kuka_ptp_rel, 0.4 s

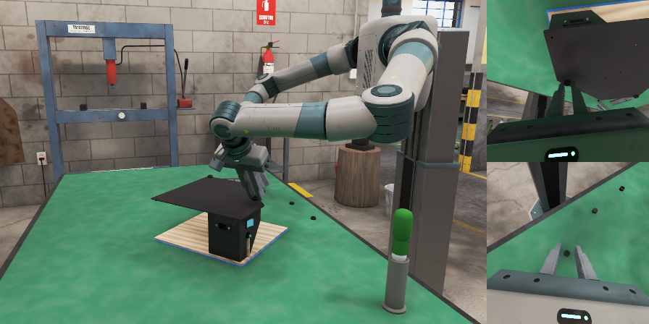R joints 70 33 -106 89 -72 67 -102, 465 -120 35, -47 27 -84, 50 87 0, 36. L joints 50 58 -56 88 103 -91 84, 523 358 155, -28 -47 -84, 86 -50 0, 17. Torso joints 794. Base. Camera 579 1355 486, -2 -97 -24, -100 2 0

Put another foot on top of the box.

L: PTP_REL {A1 -0.85, A2 -0.08, A3 -0.14, A4 2.05, A5 -0.40, A6 1.24, A7 1.64}
L: GRIP(10.0)
